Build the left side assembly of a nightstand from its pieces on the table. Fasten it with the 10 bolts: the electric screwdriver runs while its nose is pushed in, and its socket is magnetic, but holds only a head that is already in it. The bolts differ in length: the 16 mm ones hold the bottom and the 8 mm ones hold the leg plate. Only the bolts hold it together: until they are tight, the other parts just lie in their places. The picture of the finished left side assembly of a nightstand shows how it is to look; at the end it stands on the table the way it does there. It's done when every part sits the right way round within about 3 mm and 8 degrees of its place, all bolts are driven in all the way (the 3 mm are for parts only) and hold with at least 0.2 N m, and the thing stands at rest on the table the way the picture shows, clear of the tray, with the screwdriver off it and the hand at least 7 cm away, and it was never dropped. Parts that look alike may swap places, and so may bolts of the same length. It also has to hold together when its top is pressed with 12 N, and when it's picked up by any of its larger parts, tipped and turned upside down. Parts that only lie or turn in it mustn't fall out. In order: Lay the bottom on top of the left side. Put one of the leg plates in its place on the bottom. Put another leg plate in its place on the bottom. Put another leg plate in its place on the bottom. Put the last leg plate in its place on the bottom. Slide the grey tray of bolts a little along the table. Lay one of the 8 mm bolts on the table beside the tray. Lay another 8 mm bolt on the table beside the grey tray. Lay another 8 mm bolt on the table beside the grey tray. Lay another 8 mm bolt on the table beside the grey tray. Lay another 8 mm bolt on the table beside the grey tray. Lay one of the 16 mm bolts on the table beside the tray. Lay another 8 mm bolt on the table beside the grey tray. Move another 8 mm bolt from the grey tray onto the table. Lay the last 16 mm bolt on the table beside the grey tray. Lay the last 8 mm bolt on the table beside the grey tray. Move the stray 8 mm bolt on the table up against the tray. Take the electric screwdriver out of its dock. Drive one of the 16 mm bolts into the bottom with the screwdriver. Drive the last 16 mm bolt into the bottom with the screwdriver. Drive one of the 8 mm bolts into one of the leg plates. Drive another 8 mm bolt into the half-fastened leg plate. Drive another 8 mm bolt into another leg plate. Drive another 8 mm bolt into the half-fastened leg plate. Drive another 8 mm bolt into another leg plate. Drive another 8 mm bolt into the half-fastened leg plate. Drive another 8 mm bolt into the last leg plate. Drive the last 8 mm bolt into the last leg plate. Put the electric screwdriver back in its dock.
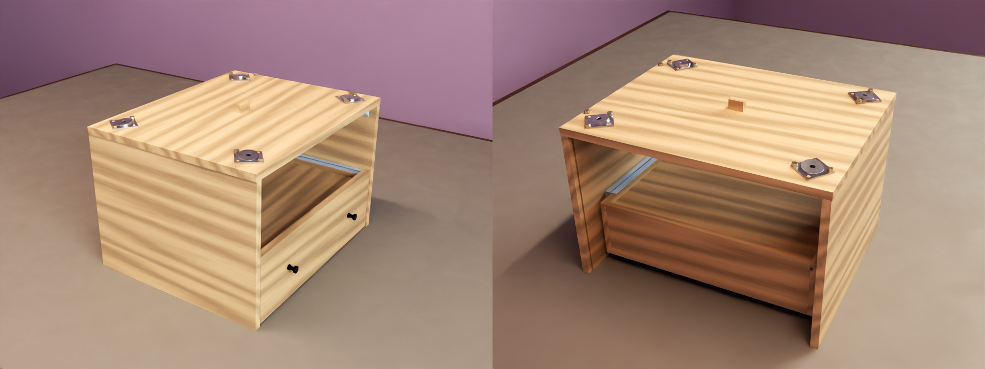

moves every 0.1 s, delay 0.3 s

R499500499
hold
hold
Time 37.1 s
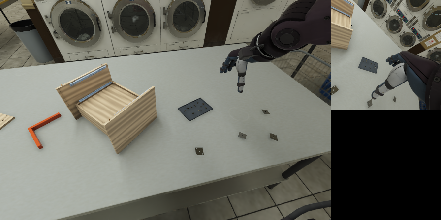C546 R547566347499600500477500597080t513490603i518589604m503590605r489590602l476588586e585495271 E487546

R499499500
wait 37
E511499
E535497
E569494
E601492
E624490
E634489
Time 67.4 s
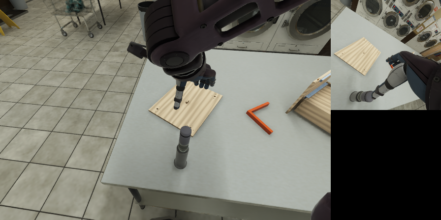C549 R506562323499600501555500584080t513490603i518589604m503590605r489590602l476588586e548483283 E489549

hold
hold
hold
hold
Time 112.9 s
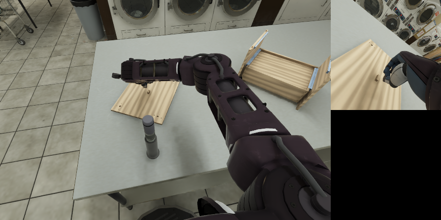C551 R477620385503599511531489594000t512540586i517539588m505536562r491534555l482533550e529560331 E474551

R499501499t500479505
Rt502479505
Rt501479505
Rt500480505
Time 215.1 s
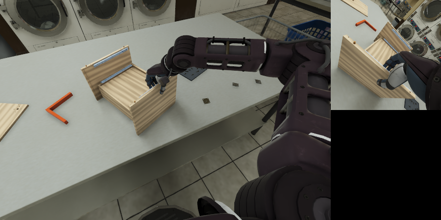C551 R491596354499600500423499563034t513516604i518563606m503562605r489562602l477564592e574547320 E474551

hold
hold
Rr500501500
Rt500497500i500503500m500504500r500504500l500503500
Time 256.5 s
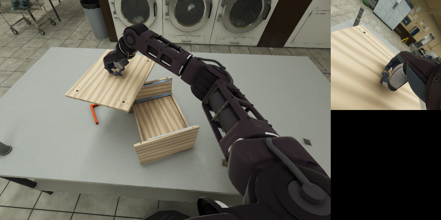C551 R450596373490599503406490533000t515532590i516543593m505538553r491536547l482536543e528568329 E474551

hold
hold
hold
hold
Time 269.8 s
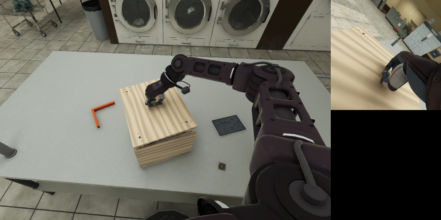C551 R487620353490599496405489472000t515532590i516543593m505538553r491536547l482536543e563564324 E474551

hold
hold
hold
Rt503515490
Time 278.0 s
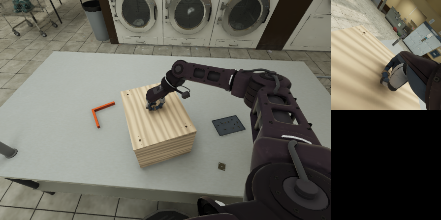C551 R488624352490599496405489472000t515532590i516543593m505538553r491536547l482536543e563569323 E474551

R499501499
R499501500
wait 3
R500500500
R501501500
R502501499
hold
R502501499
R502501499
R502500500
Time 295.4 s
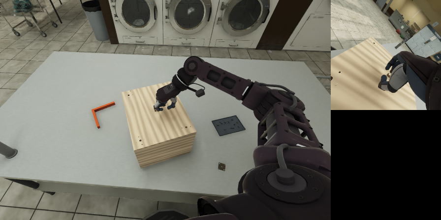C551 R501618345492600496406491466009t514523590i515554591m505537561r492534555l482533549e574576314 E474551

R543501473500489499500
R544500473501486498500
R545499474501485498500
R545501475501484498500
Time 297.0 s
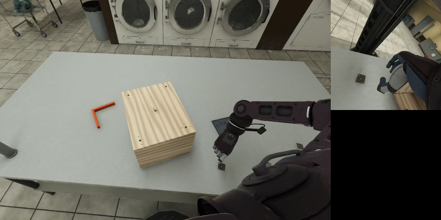C551 R557649313500600498440498420018t514518591i514560591m505537562r492534556l482533550e598562294 E474551

hold
hold
hold
hold
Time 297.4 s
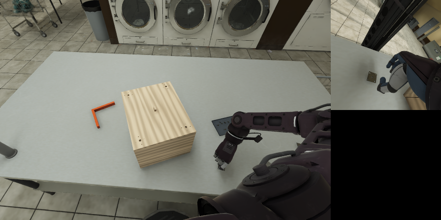C551 R560660311501600499444500417018t514518591i514560591m505537562r492534556l482533550e596569295 E474551

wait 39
B500501497
B501502487
B502504472
B504506458
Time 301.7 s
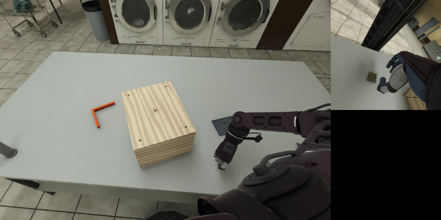C551 R560660311501600499444500417018t514518591i514560591m505537562r492534556l482533550e596568295 E474551

B505508447
B505510438
B505511432
B506511428
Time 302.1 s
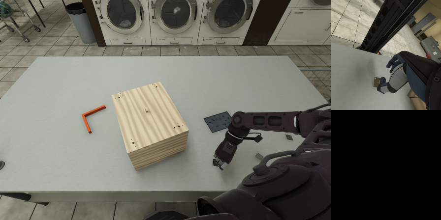C551 R560660311501600499444500417018t514518591i514560591m505537562r492534556l482533550e594568297 E474551

B506511428
B506510431
B506509439
B505508448
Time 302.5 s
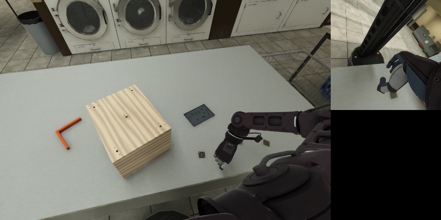C551 R560660311501600499444500417018t514518591i514560591m505537562r492534556l482533550e594568298 E474551

B503507459
B502504472
B501502486
hold
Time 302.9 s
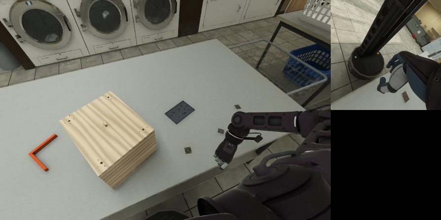C551 R560660311501600499444500417018t514518591i514560591m505537562r492534556l482533550e595568297 E474551

hold
hold
hold
hold
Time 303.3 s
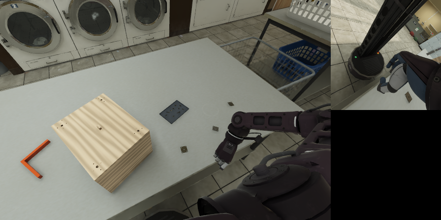C551 R560660311501600499444500417018t514518591i514560591m505537562r492534556l482533550e596568295 E474551

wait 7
Rt500498503i499504505
Rt500490511i498513512
Rt501479513i499522512
Rt501477508i500522506
Rt499482502i501512501
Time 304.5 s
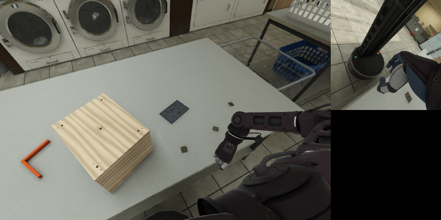C551 R560660311501600499444500417021t514517593i513563595m505537562r492534556l482533550e596568295 E474551

Rt498491499i501505499
hold
hold
hold
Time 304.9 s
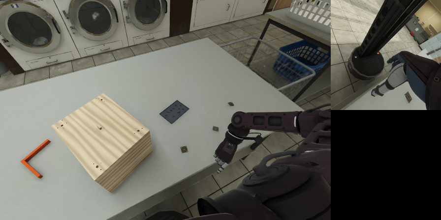C551 R560660311501600499444500417058t514491604i513588604m505537562r492534556l482533550e596568295 E474551

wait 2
Rt500505501i500497500
R500501498501506492500t500517501i500488500
R501502496501514482500i500489500
R500502496502518477500t500512500i500492499
R500502496502519476500t500512500i500490500
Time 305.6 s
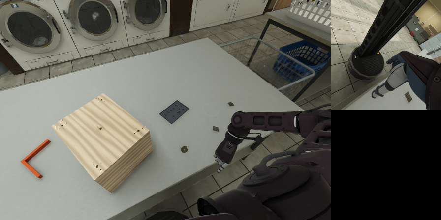C551 R560660311502600500443501418054t513493604i513583606m505537562r492534556l482533550e596568295 E474551

R499503497502520477500t500512500i500488500
R498504500503521477500t500505500i500489500
R496503501506522481500t500502500i500495500
R494503502511524485500t500502500i500498500
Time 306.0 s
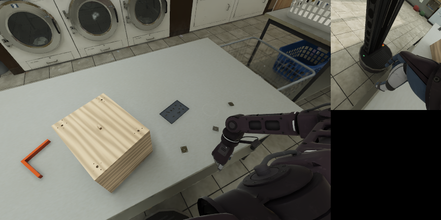C551 R562661309534594497428524435028t513511605i513569606m505537562r492534556l482533550e596568296 E474551

R492502504513525487500t500500499i500498500
R490502505513525488500t501508499i501489498m500500499r500500499l500500499
R487503507514525489500t501516496i502482495m500500497r500500497l501500498
R484503508514526491500t499501501i499503500m500500501r500500501l501500500
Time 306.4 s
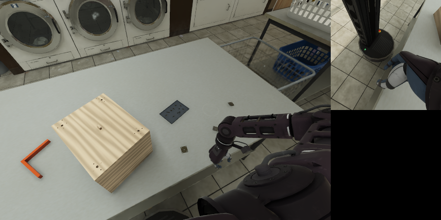C551 R561662310555583492421550465020t513516605i513561606m505537562r492534556l482533550e594570296 E474551

R482502509514526496500t499495501r500500501l500500501
R482500510515526500500m500500502
R481501511516526503500
R479502511517526504500
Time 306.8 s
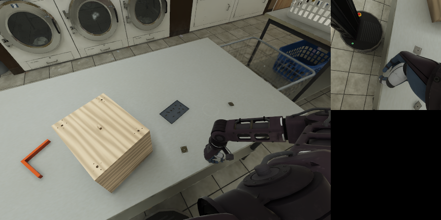C551 R556663313563577486423564505008t513524604i514554604m505536562r492534555l483533549e593574297 E474551

R477502511516526504500
R476501511516526505500
R476500511515525509500
R475501511513523514500
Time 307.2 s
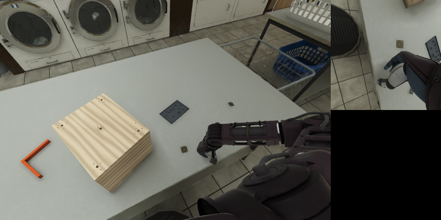C551 R547664318553583483431554547017t512518604i513561605m505537563r492534555l482533550e592577296 E474551

R474501512513523517500
R474502512513522518500
R474502511513522518500
R474502511512522517500
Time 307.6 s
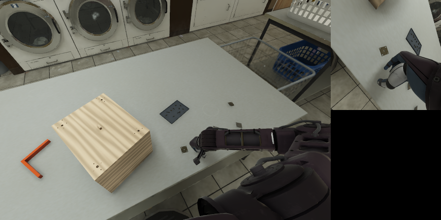C551 R536665323533593484447532578018t512518604i513561605m505537563r492534555l482533550e590583294 E474551

R478504509510518513500
R485508506507512509500e491517491
R492507503504506505500
hold
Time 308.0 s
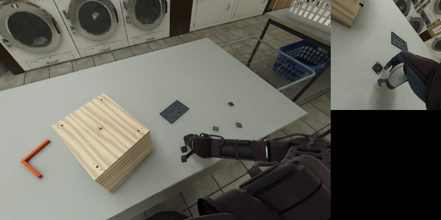C551 R524666328505600495470506595018t512518604i513561605m505537563r492534555l482533550e588591289 E474551

R499501499
R499500499
hold
hold
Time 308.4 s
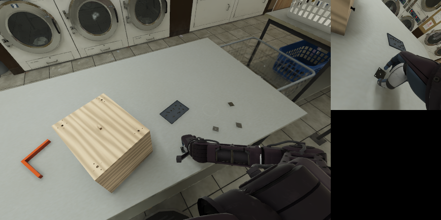C551 R521668330499600500478500597018t512518604i513561605m505537563r492534555l482533550e586596286 E474551

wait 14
R500501500
R501503499
R501504499
R500504499
R499503500
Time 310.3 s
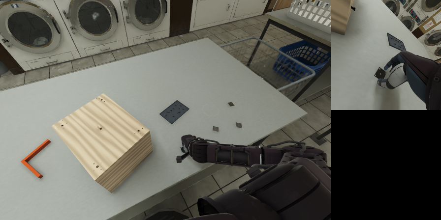C551 R521669330499600500477500597018t512518604i513561605m505537563r492534555l482533550e586596286 E474551

R499503500
R499503500
R499503500
R499503499
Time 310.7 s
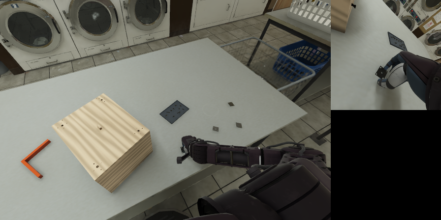C551 R522670330499600500478500597018t512518604i513561605m505537563r492534555l482533550e585597286 E474551

Ri500499500
R500502499
hold
R499500500i500498500
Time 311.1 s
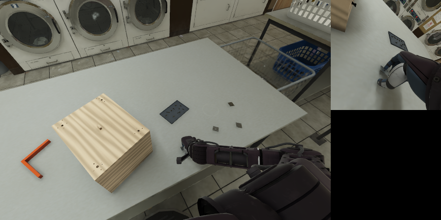C551 R521672330499600500477500597018t512518604i512562605m505537563r492534555l482533550e585597285 E474551

hold
Ri500497500
R500500499
Ri501497500
hold
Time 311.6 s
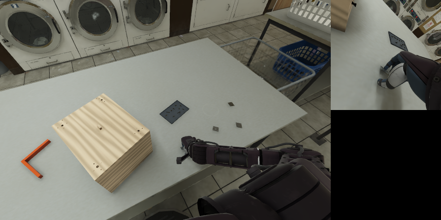C551 R521672330499600500477500597018t512518604i512561605m505537563r492534555l482533550e585597285 E474551

hold
Rt500501500
R499500500500499499500t500504500i500494499m500500499
Rt501507499i501491498m500500497r500500498l500500498
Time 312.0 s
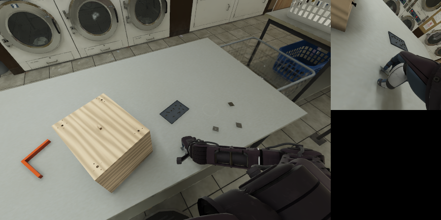C551 R522672330499600500478500597017t512518604i513560606m505536563r492534555l482533550e585597285 E474551

R499500501l501500498
Rt500505499i500495499m500500497r500500497l501500498
R499499501t500504499i500497499m500500497l501500498
R498499502i500497500r500500498l500500498
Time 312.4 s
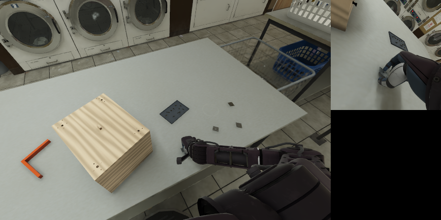C551 R522672330500600500477500597010t513523604i514554604m505536561r492534554l482533549e585597286 E474551

Rt500503500i500497500m500500497r500500498l500500498
R499500502r500500498l500500498
R499500502t500504499i500496499m500500498r500500498
Rt500505499i500495499m500501498r500501498l500501498
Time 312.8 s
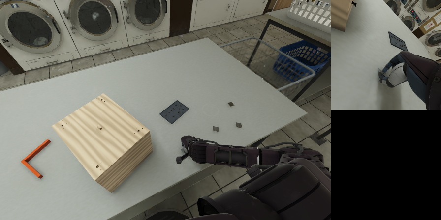C551 R521671331500600500477500597003t513527603i514550604m505536557r492534552l483533547e584597286 E474551

R499499501
R499499501r500501498
R499500502t500504500i500496499m500501499l500501499
Ri501495499r500501499
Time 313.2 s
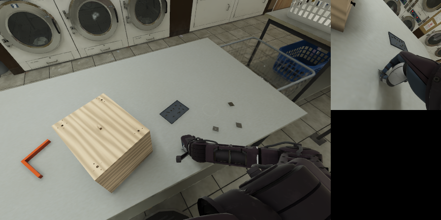C551 R521671331500600500477500597000t513531602i514547604m506537554r492534549l482533544e584597286 E474551

R499500501t500504499
R499499502t501505498i501495498
Rt501506498i501494498r499501499
R499500502
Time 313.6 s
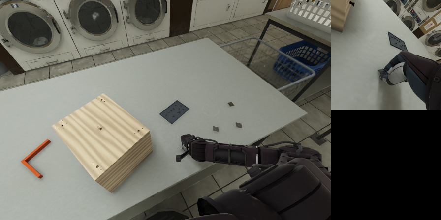C551 R521671332500600500477500597000t513532603i514545604m506538553r492535548l482535543e584597287 E474551

R498500502
R498500502
R499500501
hold
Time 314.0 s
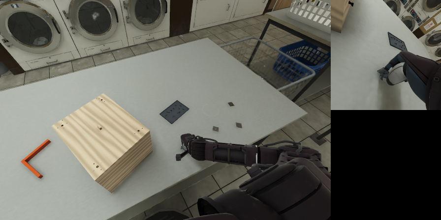C551 R521671333500600500477500597000t513532603i514545604m506538553r491536547l482535543e584597287 E474551

hold
hold
hold
hold
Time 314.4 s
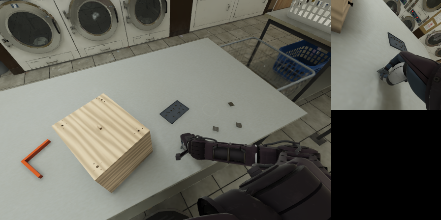C551 R521671333500600500477500597000t513532603i514545604m506538553r491536547l482535543e583598287 E474551

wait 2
R499499500
R499498499498500499500
R499497498495500499500
R500498497490500498500
R500500497485500496500
R500500497483500496500
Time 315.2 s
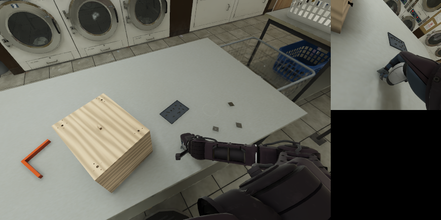C551 R521671333500600499477501597000t513532603i514545604m506538553r491536547l482535543e583597288 E474551

R500500497483500496500
R500501497483500496500
R499501497483500496500
R499501497483500496500
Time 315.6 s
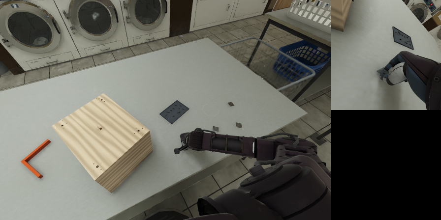C551 R521671331504598480477520595000t513532603i514545604m506538553r491536547l482535543e582595292 E474551

R500501497485500496500
R500502498489500498500
R500502498493500499500
hold
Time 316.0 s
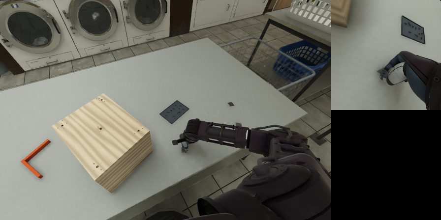C551 R522671329510590457479544587000t513532603i514545604m506538553r491536547l482535543e578595298 E474551

R499501499
hold
hold
hold
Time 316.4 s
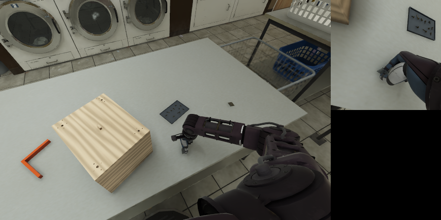C551 R522671328512584447480554582000t513532603i514545604m506538553r491536547l482535543e575595299 E474551

hold
R499500500t501503499i500498499
R499500502t500499500i500501500
R498500505t500498500i500502500
R497499509i500503500
R496498511500500499500t500499500
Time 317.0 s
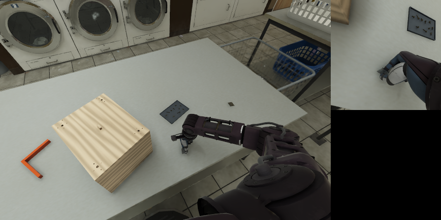C551 R522672328512584447480554582000t513532603i514545604m506538553r491536547l482535543e575595300 E474551

R497495511t500496500i499506501r500500501
R497490509t500491501i499512501m500501503l500498502
R498484506t500491501i499511501m500499506r500498505l500499504
R499485504t500493501m500498507r500499503l500499503
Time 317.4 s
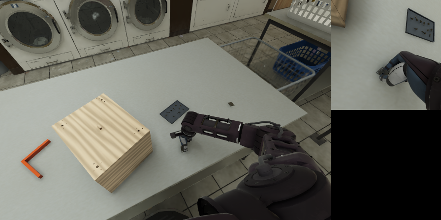C551 R521671332512584447481555582000t513530603i514547604m506538553r491536547l482535543e573596301 E474551

Ri500503501m500498506r501498504
Rt500498500i500502500r501498503l500500501
Rr500499503l500500501
Rt500499500r500501503l501500503
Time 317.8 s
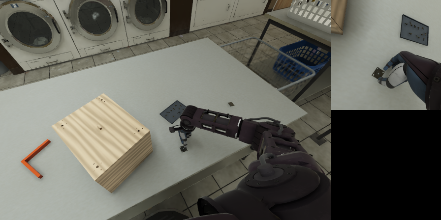C551 R520666335512584447481554582014t513521604i513559605m506537558r491535551l482533546e573594303 E474551

hold
hold
Rt500497501i499504501l500500501
Rt500489502i499512502
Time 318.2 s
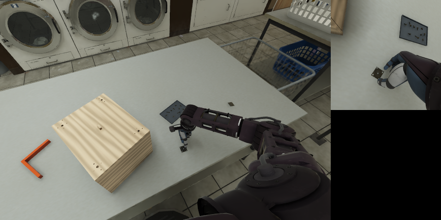C551 R520666335512584447481555582017t513519604i513560605m506536562r492533554l482533548e573594303 E474551

Rt500480501i500520501
Rt500476498i500522498m500500501
Rt500482497i501516497
hold
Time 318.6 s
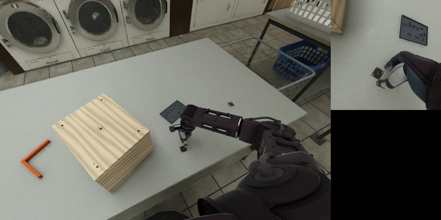C551 R520666335512584447481555582029t513511606i512569607m506536562r492534556l482533550e573594303 E474551

hold
Ri500504499
Ri500505498
hold
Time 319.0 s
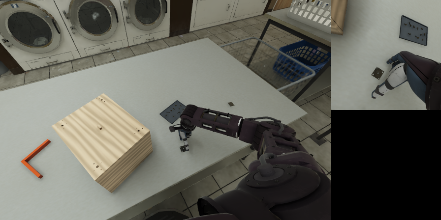C551 R520666335512584447481554582059t513490603i513586605m506536563r492534556l482533550e573594303 E474551

R499500499501496502500t500507501i499495499
R499500499503485505500t500511498i499486491
R499500499505476508500t500513493i500483488
R499500498506472510500t500512488i501488489
R499500498507472510500t500511489i501490495
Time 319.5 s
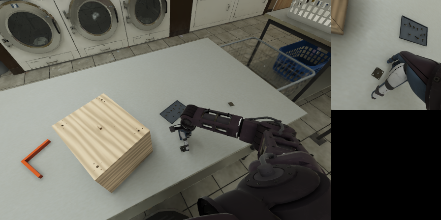C551 R520666335513584448478554582057t513491604i513587604m506536563r492534556l482533550e573594303 E474551

R499500499506472510500t501511493i502490498
R499500499506472510500t501510497i501494499
R500501499506472511500i501495500
R501501498506472511500t500503499i500496500
